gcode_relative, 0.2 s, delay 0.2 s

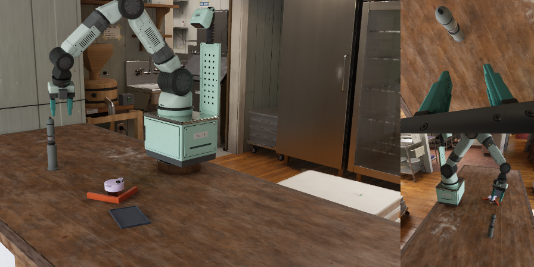R 428 -219 269, -9 -31 -95, -95 30 0, 51. Camera 1214 1442 597, -66 -71 -23, -74 68 1

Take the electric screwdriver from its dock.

G91 G1 X-0.4 Y-37.5 Z2.3 A5.5 B-2.0 C-4.4 S51.4
